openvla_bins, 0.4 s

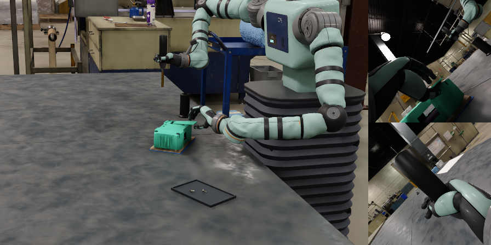R -108 -252 2119, -50 19 -84, -86 -13 49, 0, tips 12 50 96, 18 37 102, 3 26 98. L 36 -1 1813, -59 38 72, 38 91 -17, 19, tips 13 -24 104, 20 -56 106, 5 -55 105. Base. Camera 566, 3 -96 -27

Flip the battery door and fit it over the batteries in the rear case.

128 128 128 128 128 128 0 128 128 128 128 128 128 128 128 128 137 125 119 128 128 128 64 128 128 128 128 128 128 128 128 128 128 128 128
